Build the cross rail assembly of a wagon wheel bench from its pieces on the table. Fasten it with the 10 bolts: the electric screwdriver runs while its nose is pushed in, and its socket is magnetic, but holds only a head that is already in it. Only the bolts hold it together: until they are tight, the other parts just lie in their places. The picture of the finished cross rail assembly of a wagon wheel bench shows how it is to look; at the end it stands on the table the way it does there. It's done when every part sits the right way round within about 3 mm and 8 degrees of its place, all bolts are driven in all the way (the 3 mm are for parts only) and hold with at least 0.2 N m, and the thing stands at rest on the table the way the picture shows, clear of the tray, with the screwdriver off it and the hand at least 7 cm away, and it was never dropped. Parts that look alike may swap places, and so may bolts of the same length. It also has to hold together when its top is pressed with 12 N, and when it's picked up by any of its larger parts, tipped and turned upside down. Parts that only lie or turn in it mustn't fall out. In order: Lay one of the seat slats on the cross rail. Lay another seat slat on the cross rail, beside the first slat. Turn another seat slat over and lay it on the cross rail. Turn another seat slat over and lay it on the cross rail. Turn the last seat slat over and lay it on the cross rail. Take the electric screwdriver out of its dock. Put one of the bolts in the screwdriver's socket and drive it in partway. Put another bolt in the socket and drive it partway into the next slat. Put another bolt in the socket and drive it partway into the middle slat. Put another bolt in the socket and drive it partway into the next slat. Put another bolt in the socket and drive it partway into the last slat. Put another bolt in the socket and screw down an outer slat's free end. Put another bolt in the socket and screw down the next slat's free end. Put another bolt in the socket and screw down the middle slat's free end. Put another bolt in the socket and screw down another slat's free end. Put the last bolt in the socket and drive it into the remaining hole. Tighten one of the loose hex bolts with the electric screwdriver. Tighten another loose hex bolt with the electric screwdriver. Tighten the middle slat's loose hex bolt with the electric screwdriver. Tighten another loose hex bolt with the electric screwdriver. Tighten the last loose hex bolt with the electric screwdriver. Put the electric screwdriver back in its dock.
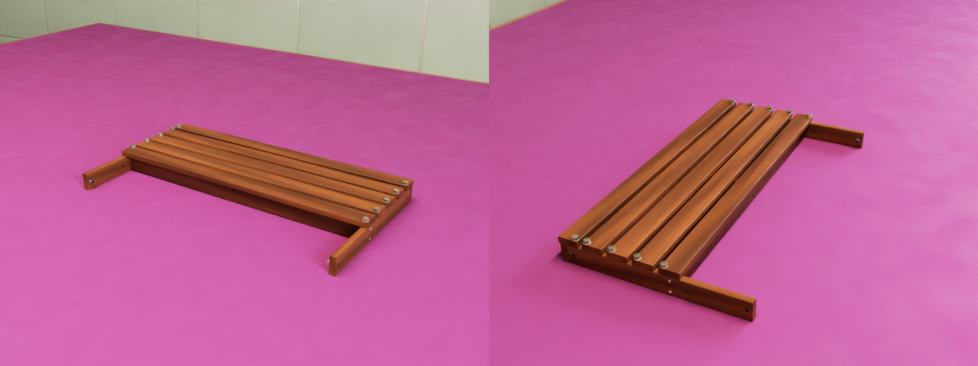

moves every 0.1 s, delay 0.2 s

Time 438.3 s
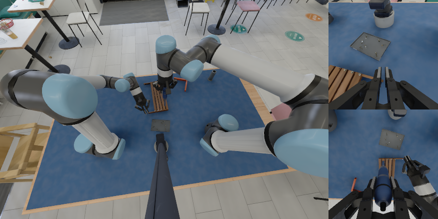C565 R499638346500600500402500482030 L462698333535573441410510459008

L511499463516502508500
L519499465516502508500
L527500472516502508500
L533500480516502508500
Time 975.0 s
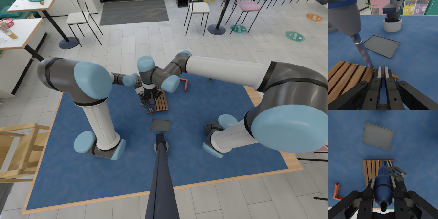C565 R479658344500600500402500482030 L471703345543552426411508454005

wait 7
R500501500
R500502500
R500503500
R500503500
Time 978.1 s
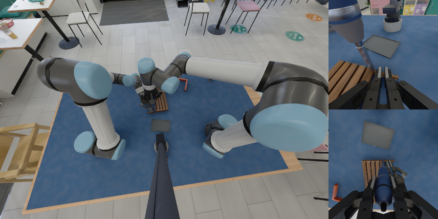C565 R478660344500600500402500482030 L471703345543552426411508454005

R501504499
hold
hold
hold
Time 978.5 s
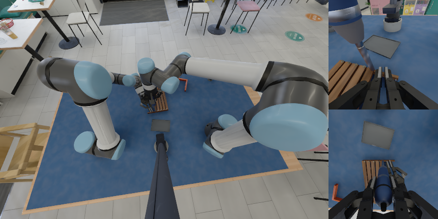C565 R479660344500600500402500482030 L471703345543552426411508454005

hold
R500504500
hold
hold
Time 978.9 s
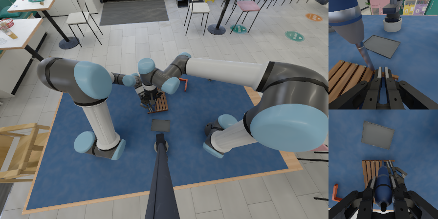C565 R479660344500600500402500482030 L471703345543552426411508454005

hold
hold
hold
hold
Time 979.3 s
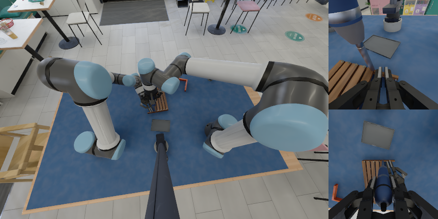C565 R479660344500600500402500482030 L471703345543552426411508454005

hold
hold
hold
hold
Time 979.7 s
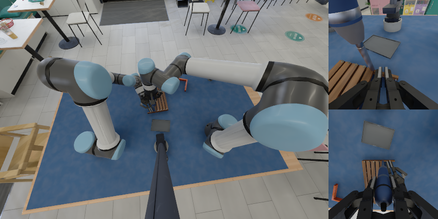C565 R479660344500600500402500482030 L471703345543552426411508454005

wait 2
R500502500
R500498500
R501493499
R502489499
R505486500
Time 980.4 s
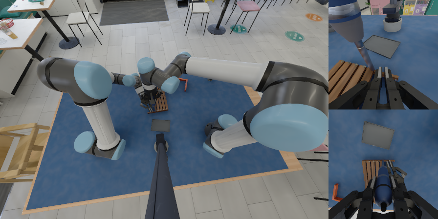C565 R479659344500600500402500482030 L471703345543552426411508454005

R510492502
R513497503
R511500502
R507500501
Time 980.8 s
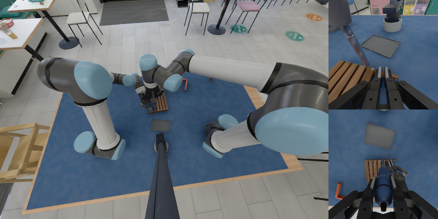C565 R482656345500600500402500482030 L471703345543552426411508454005

R503500501
hold
hold
hold
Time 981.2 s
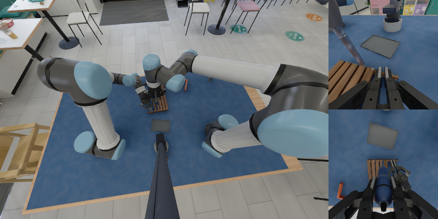C565 R484656345500600500402500482030 L471703345543552426411508454005

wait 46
R500501500
R501503500
R501503501
R500502501
R500502500
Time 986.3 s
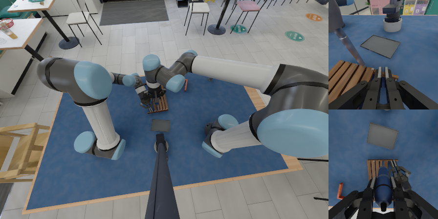C565 R485657345500600500402500482030 L471703345543552426411508454005

hold
hold
hold
hold
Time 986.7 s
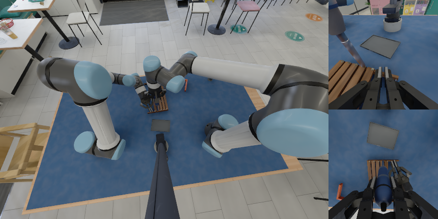C565 R485658345500600500402500482030 L471703345543552426411508454005

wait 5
R500500500
R500502500 L500504500
R500503500
R500503500
R500504500
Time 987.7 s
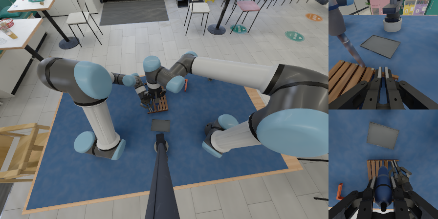C565 R485659345500600500402500482030 L471703345543552426411508454005

R500505500
R500506500
hold
R501505499
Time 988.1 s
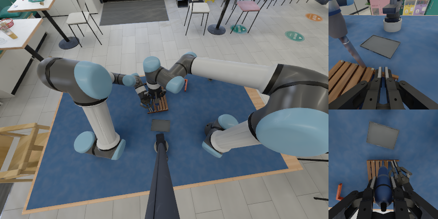C565 R484659346500600500402500482030 L471703345543552426411508454005

hold
hold
hold
R501504500
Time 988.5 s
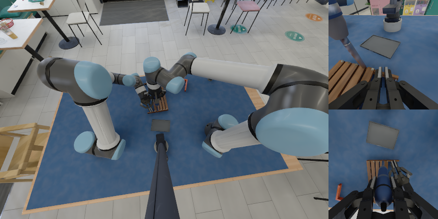C565 R484660345500600500402500482030 L471703345543552426411508454005

hold
hold
hold
hold
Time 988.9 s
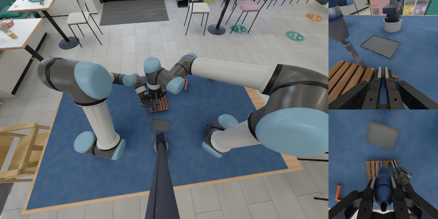C565 R485660346500600500402500482030 L471703345543552426411508454005

R500504499
hold
hold
hold
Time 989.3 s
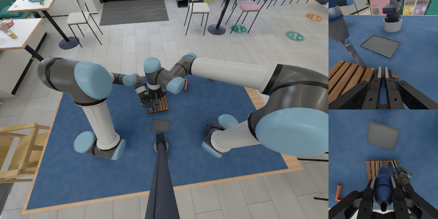C565 R484660345500600500402500482030 L471703345543552426411508454005

hold
hold
hold
hold
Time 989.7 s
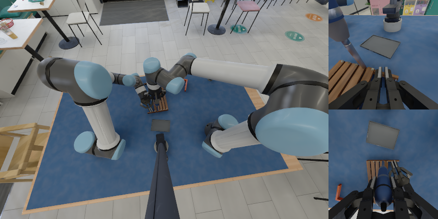C565 R484660345500600500402500482030 L471703345543552426411508454005

hold
hold
hold
hold
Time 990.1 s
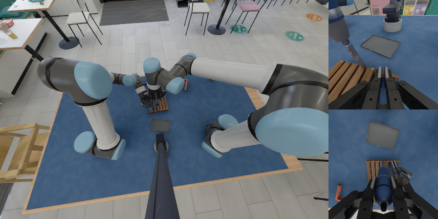C565 R484660345500600500402500482030 L471703345543552426411508454005

hold
hold
hold
hold
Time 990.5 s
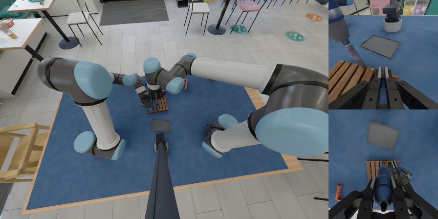C565 R484660345500600500402500482030 L471703345543552426411508454005

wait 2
R501502500
R501498500
R501493500
R502489500
R505486501
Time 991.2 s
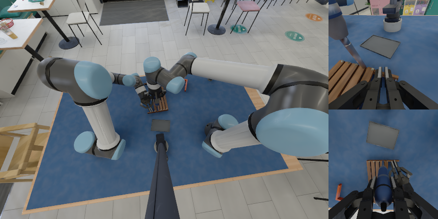C565 R485659345500600500402500482030 L471703345543552426411508454005

R510492502
R513497503
R511500502
R508500501
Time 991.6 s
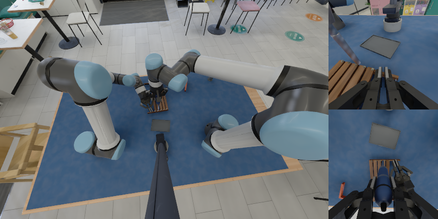C565 R488656346500600500402500482030 L471703345543552426411508454005

hold
R501499501
hold
hold
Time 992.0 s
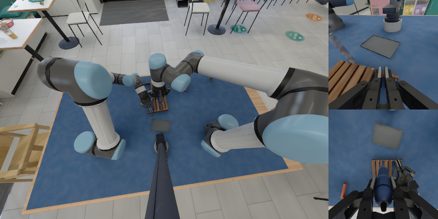C565 R491656347500600500402500482030 L471703345543552426411508454005

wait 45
R500501500
R500503500
R500503499
R499503499
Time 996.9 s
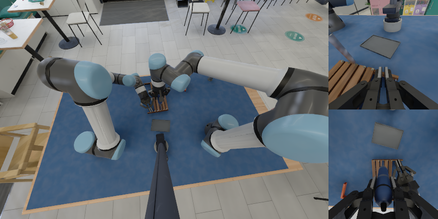C565 R491657347500600500402500482030 L471703345543552426411508454005

hold
R500501500
hold
hold
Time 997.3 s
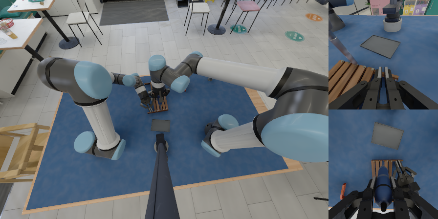C565 R490658346500600500402500482030 L471703345543552426411508454005

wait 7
R500501500 L500505500
R500502500
R500503500
R500503500
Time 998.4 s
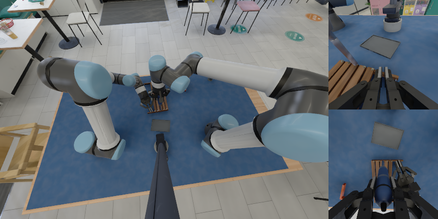C565 R490659346500600500402500482030 L471703345543552426411508454005

R500505500
R500506500
R500505499
R501505499
